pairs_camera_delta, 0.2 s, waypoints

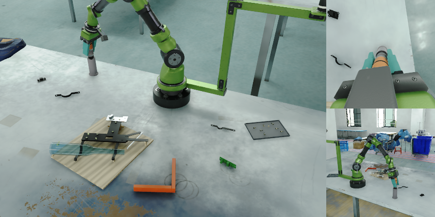R -366 -285 1484, -28 67 69, 48 -53 70, 36. Camera 787, 0 -80 -60

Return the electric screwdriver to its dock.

position x=+1 y=+1 z=+0 rotation rx=-0.1 ry=+0.1 rz=-0.2 grip=+20
